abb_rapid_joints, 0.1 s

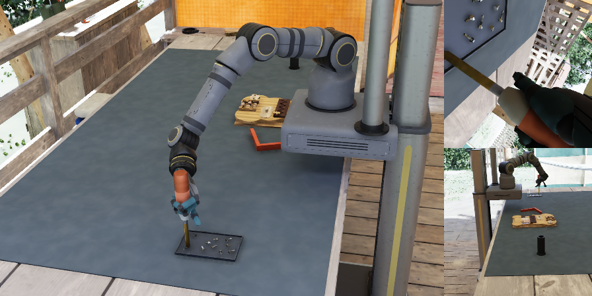R joints -45 67 5 70 95 51 145, 364 553 119, 38 84 -39, -92 38 -10, 0, tips 57 79 66, 17 26 69, 4 20 58. Torso joints 589. Base. Camera -47 1532 831, 25 -85 -46, -97 -26 -4
MoveAbsJ [-44.5,67.3,4.5,70.3,94.6,50.5,145.4], vmax, fine, tool0;
g_MoveTo 0.0;
Set_thumb [56.9,79.4,65.6];
Set_index [17.3,26.5,69.3];
Set_middle [3.9,20.4,57.6];
Set_torso [589.1];
Set_base [0.0,0.0,0.0];

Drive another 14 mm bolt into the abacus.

MoveAbsJ [-45.0,69.6,4.3,66.1,93.8,50.4,147.2], vmax, fine, tool0;
Set_thumb [54.3,79.8,67.5];
Set_index [17.4,25.6,61.7];
Set_middle [4.6,24.7,50.7];
Set_base [0.1,-0.1,0.0];
